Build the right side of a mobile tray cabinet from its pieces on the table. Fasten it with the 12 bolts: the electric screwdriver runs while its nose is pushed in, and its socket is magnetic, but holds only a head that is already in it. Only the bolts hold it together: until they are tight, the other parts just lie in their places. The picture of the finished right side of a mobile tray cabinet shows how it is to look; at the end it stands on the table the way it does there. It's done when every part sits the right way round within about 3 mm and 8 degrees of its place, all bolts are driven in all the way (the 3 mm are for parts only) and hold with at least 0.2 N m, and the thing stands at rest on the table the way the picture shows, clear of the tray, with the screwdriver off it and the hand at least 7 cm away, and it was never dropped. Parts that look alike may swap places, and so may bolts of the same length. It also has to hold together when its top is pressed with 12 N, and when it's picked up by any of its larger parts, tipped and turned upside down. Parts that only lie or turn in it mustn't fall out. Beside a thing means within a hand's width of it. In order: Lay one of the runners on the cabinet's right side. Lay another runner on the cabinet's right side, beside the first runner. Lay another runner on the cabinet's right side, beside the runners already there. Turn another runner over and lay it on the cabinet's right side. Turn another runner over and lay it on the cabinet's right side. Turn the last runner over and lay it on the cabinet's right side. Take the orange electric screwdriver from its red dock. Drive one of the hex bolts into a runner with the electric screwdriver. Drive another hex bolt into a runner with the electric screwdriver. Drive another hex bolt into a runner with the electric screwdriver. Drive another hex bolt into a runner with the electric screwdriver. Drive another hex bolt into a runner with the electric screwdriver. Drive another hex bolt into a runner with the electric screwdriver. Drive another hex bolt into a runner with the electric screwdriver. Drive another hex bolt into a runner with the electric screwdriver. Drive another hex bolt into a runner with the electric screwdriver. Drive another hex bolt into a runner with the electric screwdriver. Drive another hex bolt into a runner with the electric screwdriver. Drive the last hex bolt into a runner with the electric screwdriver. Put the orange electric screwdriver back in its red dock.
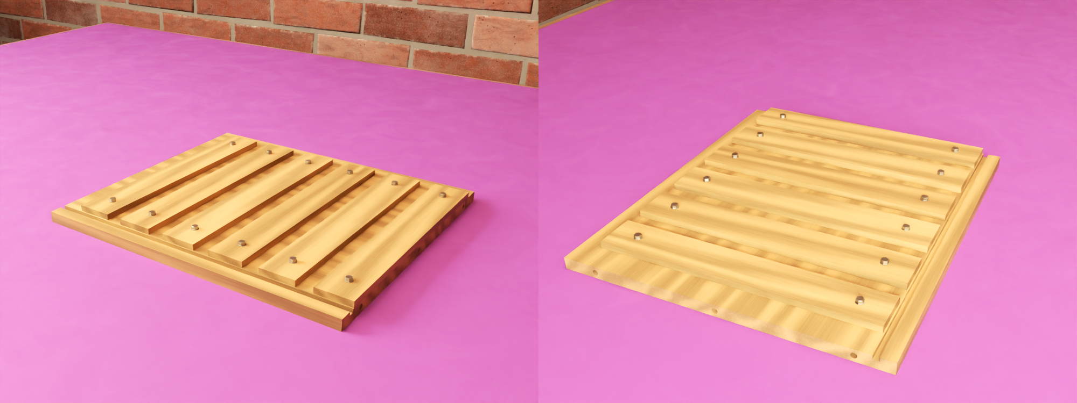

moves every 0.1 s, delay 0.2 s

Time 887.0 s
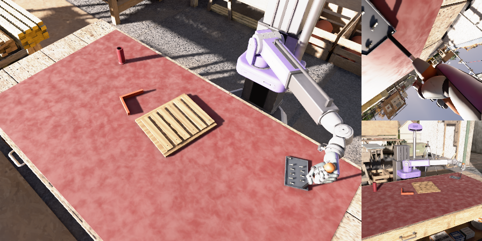C552 R616737368404501471527535410000t537565603i519531573m506529574r492526570l480527570e652725431

R502498499499501500500
R502499500
R501499500
hold
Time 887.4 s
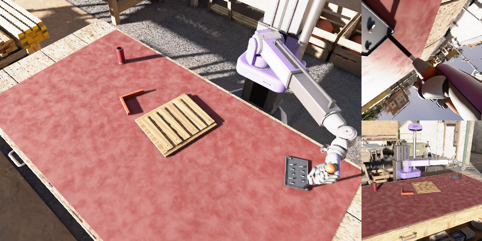C552 R617737368403502474525535410000t536565602i519531573m506529574r492526570l480527570e653724430

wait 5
Rt498506496
hold
R500498503i501500486
R499498505
R499497505l504500480
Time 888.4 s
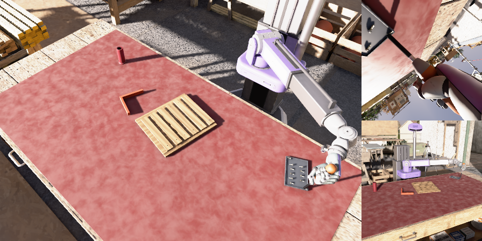C552 R617737368403501474525535410000t536565601i519531574m506529574r492526569l480527570e653724430

R499495503t498505497
R496494503499502497500
R491495503499504493500m499500498
R485497505498506489500l503500481
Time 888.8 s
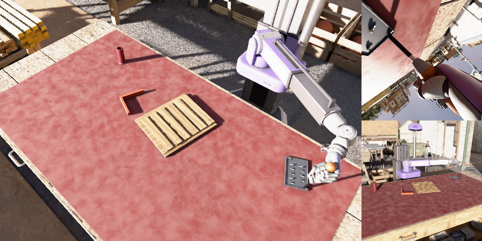C552 R617736369403501474524534409000t536565601i519532573m506529574r492526569l480527570e653724431

R481499506497508485500
R479501507497510483500
R480503507498511483500m500500498
R481505508498511483500l502500481
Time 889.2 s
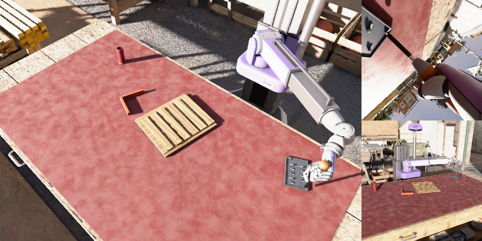C552 R611736371403516483521528406000t536565601i519532573m505529574r492526569l480527570e649720430

R483507509497511483500m501500498
R485508508497511483500
R488509507498511483500i501499486l503500481
R490510508498512483500
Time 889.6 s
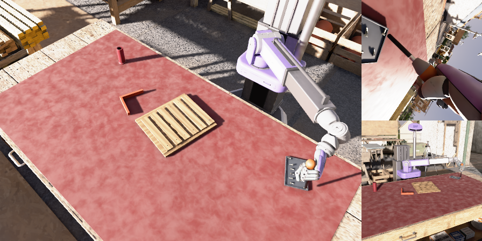C552 R604740374407537496512521403000t536565601i519532573m505529574r492526569l480527570e642716428

R490511509498512483500
R492511510498512484500
R493511510498512484500
R495512510498513484500
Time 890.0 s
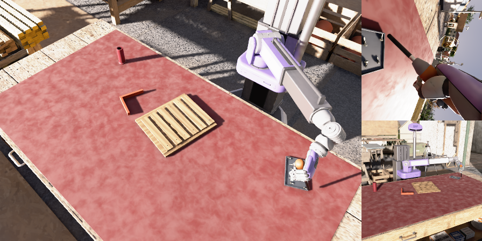C552 R600746378418556509501517401000t536565601i519531573m506529574r492526569l480527570e636714426

R497513510499513484500
R499514510499513484500m500500499
R499514512499513484500
R500513513499513484500
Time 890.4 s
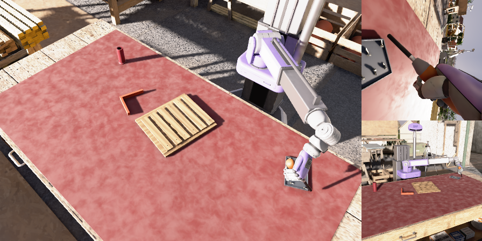C552 R599753382436574522486517402000t536565601i519531573m506529574r492526569l480527570e630713424

R501512512499513485500
R501511511499512486500
R501510511500510488500
R500507509500507491500
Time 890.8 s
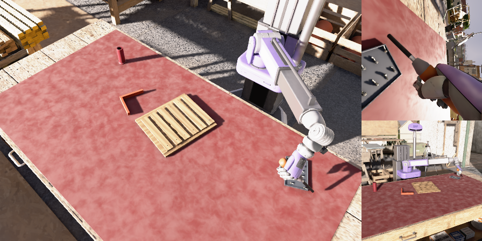C552 R600759386454584529474519405000t536565601i519531573m506529574r492526569l480527570e626713424

R501504506500505494500
hold
hold
hold
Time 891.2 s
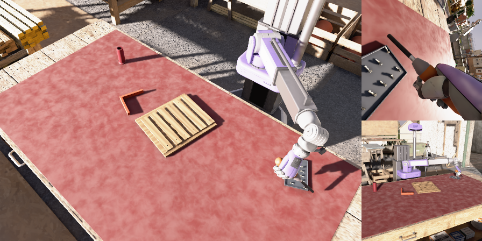C552 R600763389466588533468522408000t536565601i519531573m506529574r492526569l480527570e622714424

Rm500500498
hold
hold
hold
R500498501499500500500t498506497
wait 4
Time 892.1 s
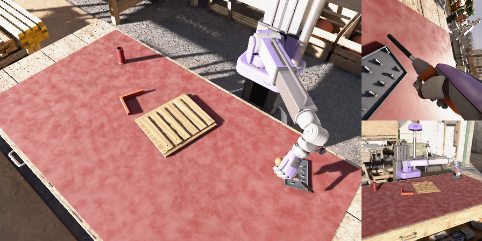C552 R600763389466588533468522408000t536565602i519531573m506529574r492526569l480527570e622714424

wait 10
Rt498505497
R499498503499500499500m499500498
R496499505499500498500
R491502509498500497500
R486505514497501496500r499503483
R483508519496501495500
R482508520496501494500m501500498
